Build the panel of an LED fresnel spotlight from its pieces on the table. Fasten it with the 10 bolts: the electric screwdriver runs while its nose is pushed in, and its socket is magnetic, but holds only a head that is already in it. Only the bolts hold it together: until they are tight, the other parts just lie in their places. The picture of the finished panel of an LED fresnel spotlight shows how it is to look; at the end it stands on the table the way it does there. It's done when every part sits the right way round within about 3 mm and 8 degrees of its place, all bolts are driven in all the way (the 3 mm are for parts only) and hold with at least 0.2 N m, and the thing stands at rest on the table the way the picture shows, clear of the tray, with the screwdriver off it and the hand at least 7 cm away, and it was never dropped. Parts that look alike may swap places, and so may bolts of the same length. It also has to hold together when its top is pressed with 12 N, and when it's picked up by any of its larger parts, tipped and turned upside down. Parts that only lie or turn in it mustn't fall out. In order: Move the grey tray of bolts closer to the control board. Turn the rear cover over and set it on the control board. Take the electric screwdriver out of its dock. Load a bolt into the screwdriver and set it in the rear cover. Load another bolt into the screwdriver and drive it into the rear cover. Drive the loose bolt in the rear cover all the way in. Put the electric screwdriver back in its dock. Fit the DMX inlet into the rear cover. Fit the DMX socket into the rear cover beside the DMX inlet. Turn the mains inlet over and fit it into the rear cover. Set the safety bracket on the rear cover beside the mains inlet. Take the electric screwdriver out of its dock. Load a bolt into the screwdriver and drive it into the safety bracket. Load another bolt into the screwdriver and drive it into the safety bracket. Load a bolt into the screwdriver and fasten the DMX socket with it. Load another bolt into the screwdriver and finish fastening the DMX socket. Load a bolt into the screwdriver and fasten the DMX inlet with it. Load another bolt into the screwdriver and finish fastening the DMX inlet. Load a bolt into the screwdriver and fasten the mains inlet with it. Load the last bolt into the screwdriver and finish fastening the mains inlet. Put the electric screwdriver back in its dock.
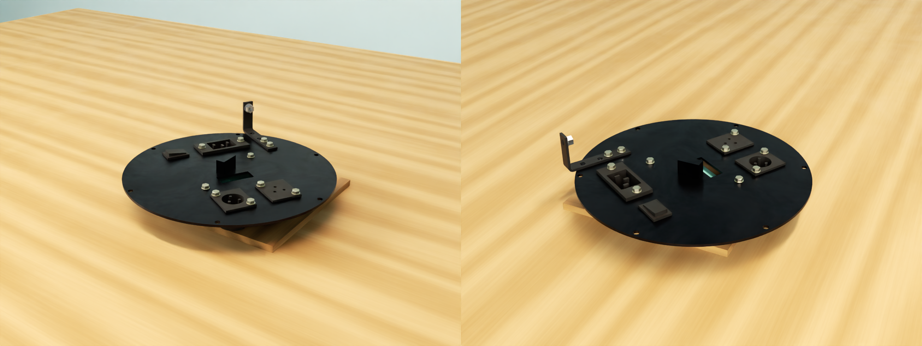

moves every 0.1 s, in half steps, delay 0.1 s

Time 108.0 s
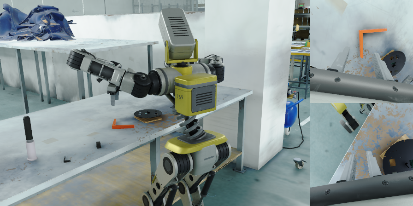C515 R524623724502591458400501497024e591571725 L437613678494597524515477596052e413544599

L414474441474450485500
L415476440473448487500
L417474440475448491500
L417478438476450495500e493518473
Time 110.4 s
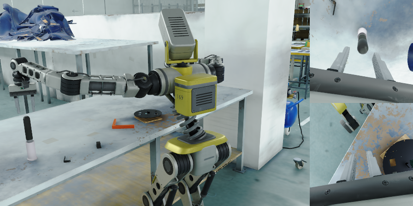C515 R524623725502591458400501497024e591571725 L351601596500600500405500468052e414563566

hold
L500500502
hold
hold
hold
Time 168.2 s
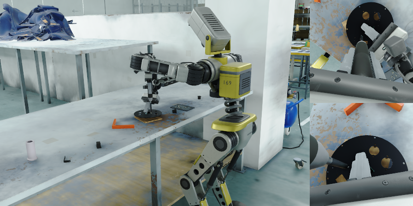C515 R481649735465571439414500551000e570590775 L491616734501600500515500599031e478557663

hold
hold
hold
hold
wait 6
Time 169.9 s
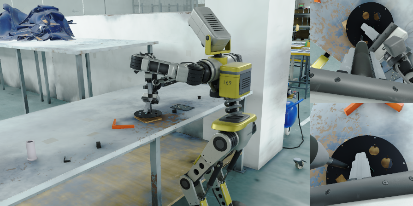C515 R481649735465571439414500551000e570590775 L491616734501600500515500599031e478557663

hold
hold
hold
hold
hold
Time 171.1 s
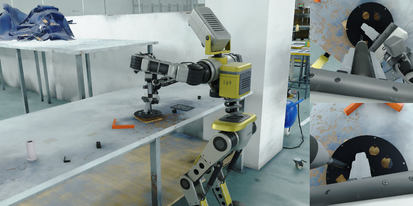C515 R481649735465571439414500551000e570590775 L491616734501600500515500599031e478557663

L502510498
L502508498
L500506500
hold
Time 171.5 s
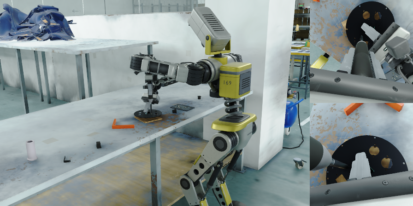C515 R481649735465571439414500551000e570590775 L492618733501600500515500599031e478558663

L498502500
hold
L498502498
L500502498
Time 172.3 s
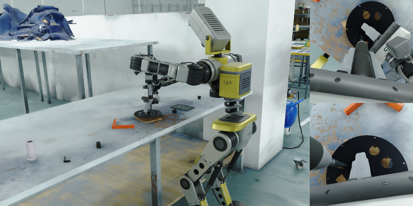C515 R481649735465571439414500551000e570590775 L492618733501600501515499599031e478558662

hold
L500502502
L500504502
L500504500
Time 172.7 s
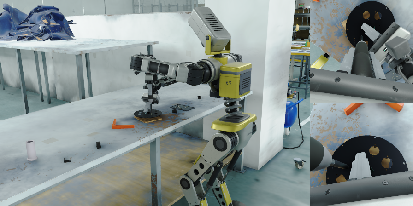C515 R481649735465571439414500551000e570590775 L492618733502600500515500599031e478558663

L500504498
hold
L500506500
hold
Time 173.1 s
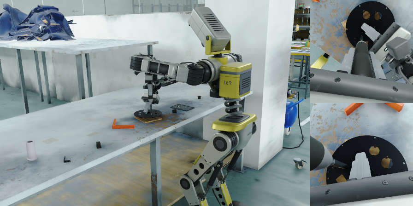C515 R481649735464571439414500551000e570590775 L492618733502600500515499599031e478558662

L500504500
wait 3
L500502500
L500500500
L498500498
L496500498
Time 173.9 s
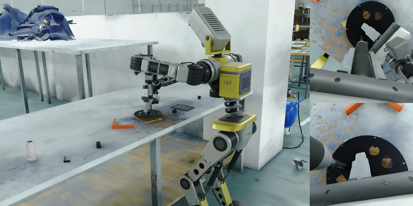C515 R481649735464571439414500551000e570590775 L492618733502600500515499599031e478558662

L498502496
L502500496
L504502500
L501502506
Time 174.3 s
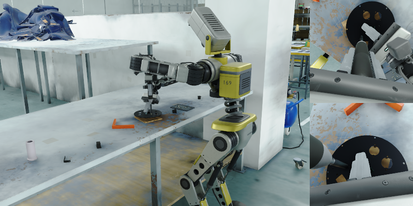C515 R481649735465571439414500551000e570590775 L492618733502600501515499599031e478558662

L497502506
L496502500
L500502498
L504502500
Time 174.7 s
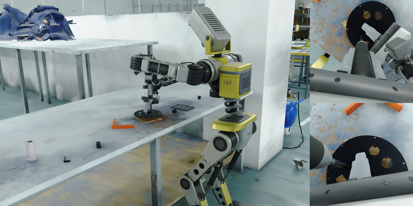C515 R481649735464571439414500551000e570590775 L492618733502600500515500599031e478558662

L504502504
L499502506
L498502502
L498502498
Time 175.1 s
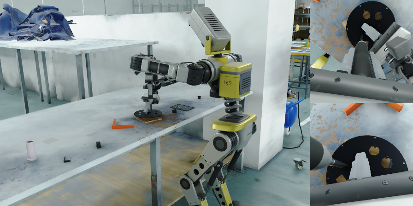C515 R481649735464571439414500551000e570590775 L492618733502600499515501599031e478558663

L502502498
L506502503
L502502504
L496502504
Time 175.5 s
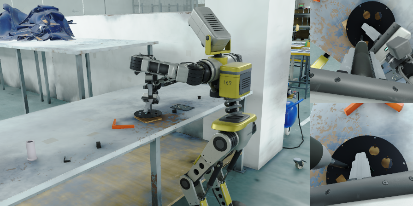C515 R481649735465571439414500551000e570590775 L492618733501600500515500599031e478558663

L496502500
L500504496
hold
L500504502
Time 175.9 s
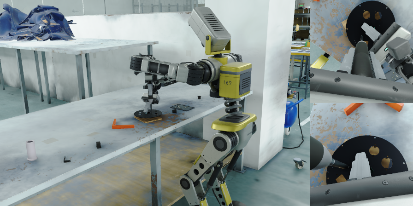C515 R481649735464571439414500551000e570590775 L492618733502600501515499599031e478558662

hold
hold
hold
hold
hold
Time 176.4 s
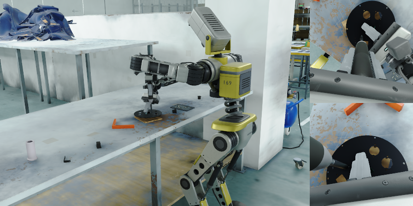C515 R481649735464571439414500551000e570590775 L492618733502600500515500599031e478558662

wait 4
L500498502
L498492502
L498488502
L500486500
L500490500
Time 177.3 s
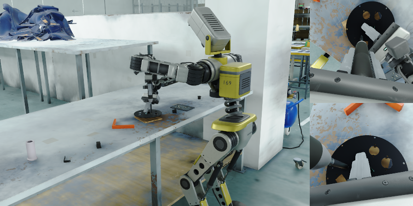C515 R481649735465571439414500551000e570590775 L492617733502600500515500599031e478557662

hold
L500498500
hold
hold
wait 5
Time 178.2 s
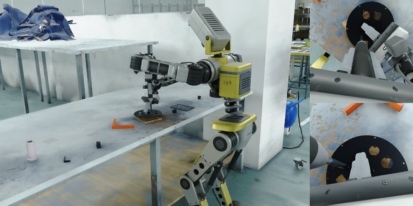C515 R481649735465571439414500551000e570590775 L492616733502600500515500599031e478557662

hold
hold
hold
hold
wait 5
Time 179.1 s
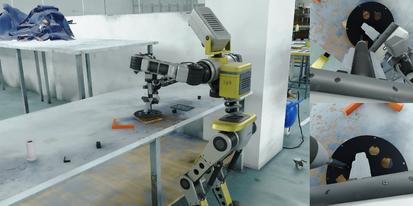C515 R481649735465571439414500551000e570590775 L492616733502600500515500599031e478557662

hold
hold
hold
hold
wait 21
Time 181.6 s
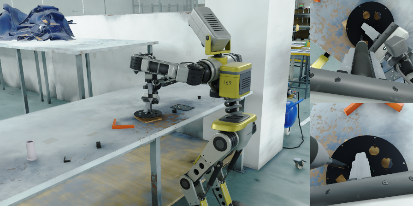C515 R481649735465571439414500551000e570590775 L492616733502600500515500599031e478557662

hold
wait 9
L500500500
L498504500
L498508500
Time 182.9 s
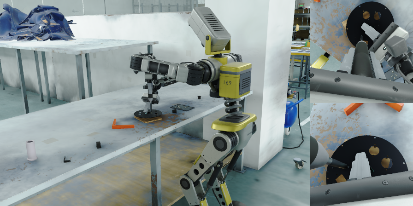C515 R481649735465571439414500551000e570590775 L492617733502600500515500599031e478557662

L498508500
L500504500
L498502500
hold
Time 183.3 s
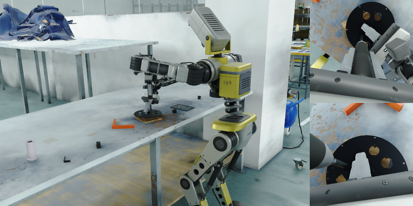C515 R481649735465571439414500551000e570590775 L491618733502600500515500599031e478558662

hold
L500498498
hold
L502498498
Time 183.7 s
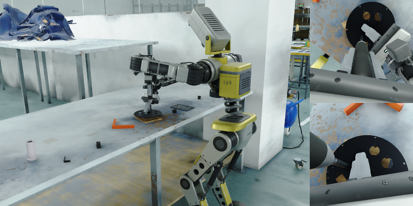C515 R481649735465571439414500551000e570590775 L491619733502600500515499599031e478558662

L504498498
L504498500
hold
L502498502
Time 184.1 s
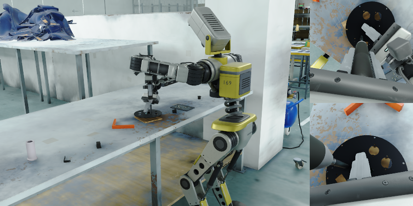C515 R481649735465571439414500551000e570590775 L492619733502600500515499599031e478558662

L500498502
hold
hold
L500498498
L498500498
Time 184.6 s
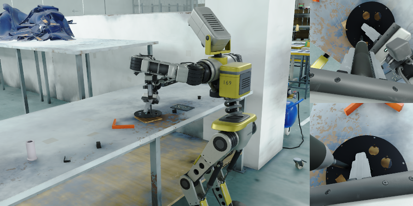C515 R481649735465571439414500551000e570590775 L491619733502600500515500599031e478558662

L498500500
L500500500
hold
hold
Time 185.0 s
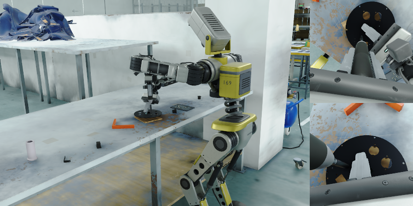C515 R481649735465571439414500551000e570590775 L491619733502600500515500599031e478558662

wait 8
L500500500
L500500502
L500502502
L500502502
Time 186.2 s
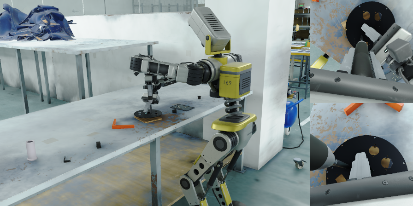C515 R481649735465571439414500551000e570590775 L491619733502600500515500599031e478559662

L500502500
hold
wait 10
L500502502
L498502504
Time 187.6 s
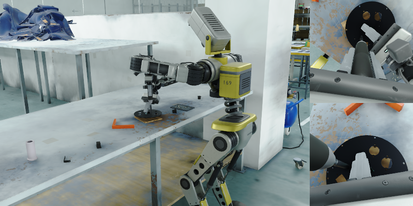C515 R481649735465571439414500551000e570590775 L491619733502600500515500599031e478559662

L498500502
L498500500
hold
L502500500
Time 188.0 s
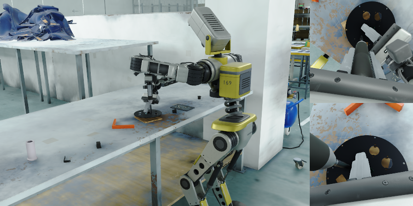C515 R481649735465571439414500551000e570590775 L491619733502600500515500599031e478559662

hold
L500500502
hold
L498500500
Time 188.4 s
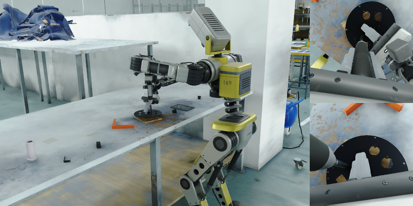C515 R481649735465571439414500551000e570590775 L491619734502600500515500599031e478559663

hold
L502500498
hold
L502500502
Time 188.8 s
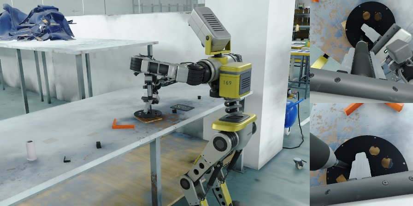C515 R481649735465571439414500551000e570590775 L491619733502600500515499599031e478559662

L500502504
L498502502
L498504500
L500508500
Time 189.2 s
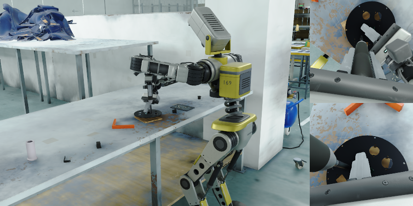C515 R481649735464571439414500551000e570590775 L491620734502600500515500599031e478559663

L500510500
hold
hold
hold
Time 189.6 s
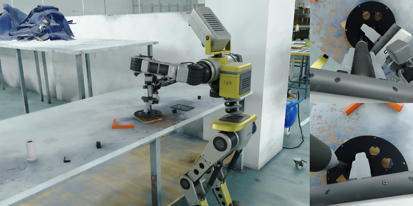C515 R481649735464571439414500551000e570590775 L491620734502600500515500599031e478559663

hold
hold
hold
hold
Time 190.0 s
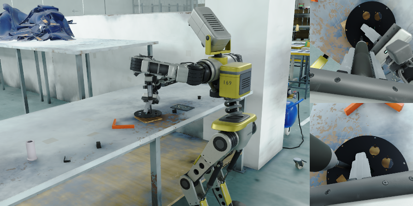C515 R481649735464571439414500551000e570590775 L491620734502600500515500599031e478559663

L500504500
L500500500
L500498500
hold
